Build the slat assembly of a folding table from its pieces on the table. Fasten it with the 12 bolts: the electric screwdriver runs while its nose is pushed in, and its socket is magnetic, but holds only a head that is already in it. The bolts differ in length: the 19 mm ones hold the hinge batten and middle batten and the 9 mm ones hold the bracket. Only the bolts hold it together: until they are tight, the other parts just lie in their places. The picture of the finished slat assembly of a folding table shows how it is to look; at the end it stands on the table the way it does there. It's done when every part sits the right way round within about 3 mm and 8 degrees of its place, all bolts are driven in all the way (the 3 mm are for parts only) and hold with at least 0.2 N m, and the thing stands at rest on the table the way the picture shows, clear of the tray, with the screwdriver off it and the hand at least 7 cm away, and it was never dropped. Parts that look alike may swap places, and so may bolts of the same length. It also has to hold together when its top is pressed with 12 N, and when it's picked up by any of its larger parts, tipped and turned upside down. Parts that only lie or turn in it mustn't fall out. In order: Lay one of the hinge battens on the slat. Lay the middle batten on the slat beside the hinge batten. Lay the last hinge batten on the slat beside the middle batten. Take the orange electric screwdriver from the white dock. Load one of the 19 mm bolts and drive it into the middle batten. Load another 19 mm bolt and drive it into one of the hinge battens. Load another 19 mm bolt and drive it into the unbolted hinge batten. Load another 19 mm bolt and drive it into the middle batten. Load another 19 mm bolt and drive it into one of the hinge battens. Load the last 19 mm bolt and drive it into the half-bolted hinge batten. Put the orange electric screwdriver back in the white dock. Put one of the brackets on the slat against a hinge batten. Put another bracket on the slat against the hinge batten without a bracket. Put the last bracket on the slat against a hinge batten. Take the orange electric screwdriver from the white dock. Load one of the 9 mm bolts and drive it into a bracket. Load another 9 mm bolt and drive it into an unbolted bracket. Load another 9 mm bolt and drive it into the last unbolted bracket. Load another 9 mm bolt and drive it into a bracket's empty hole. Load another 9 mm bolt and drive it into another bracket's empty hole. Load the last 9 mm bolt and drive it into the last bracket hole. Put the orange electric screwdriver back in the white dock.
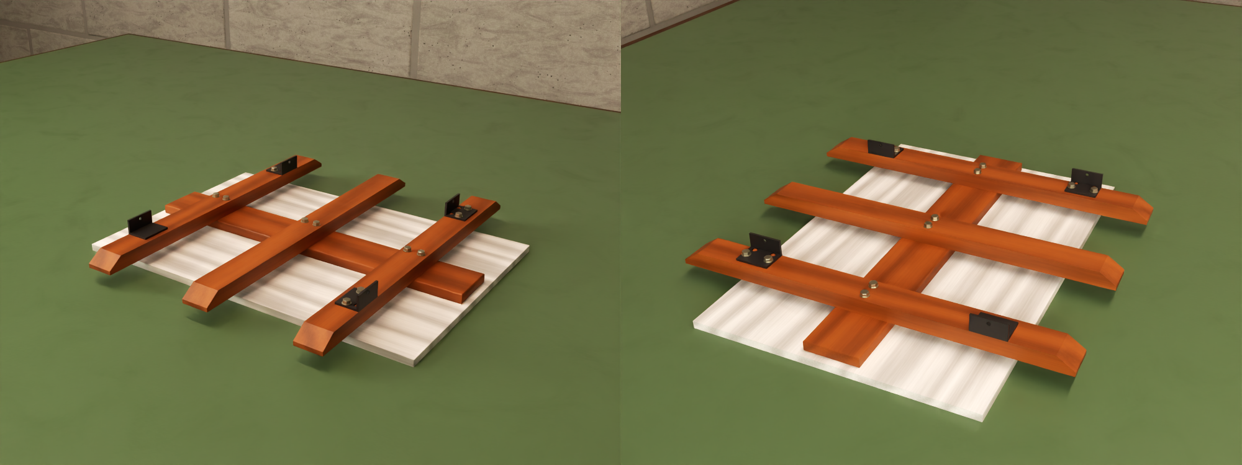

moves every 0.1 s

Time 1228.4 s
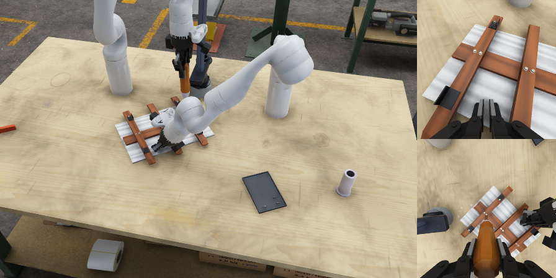C545 R479693522503600499466500406031e425578568 L455745487459582539566497575008e549633448

hold
hold
hold
hold
hold
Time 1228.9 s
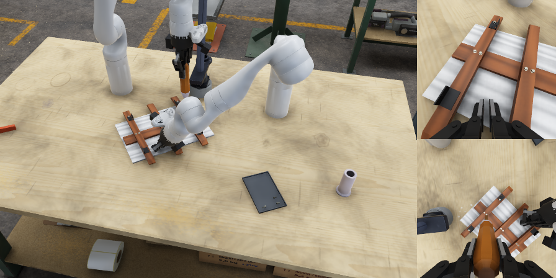C545 R479693522503600499466500406031e425578568 L455745487459582539566497575008e549633448

hold
hold
hold
hold
hold
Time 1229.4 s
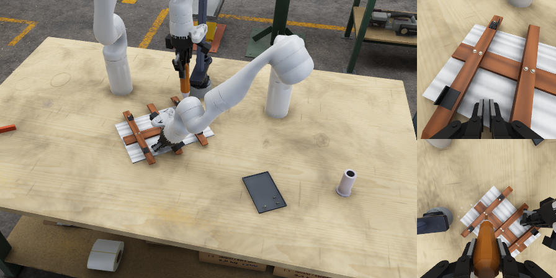C545 R479693522503600499466500406031e425578568 L455745487459582539566497575008e549633448

hold
hold
hold
hold
hold
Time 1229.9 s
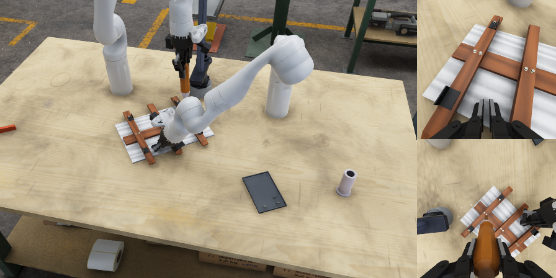C545 R479693522503600499466500406031e425578568 L455745487459582539566497575008e549633448

hold
hold
hold
hold
hold
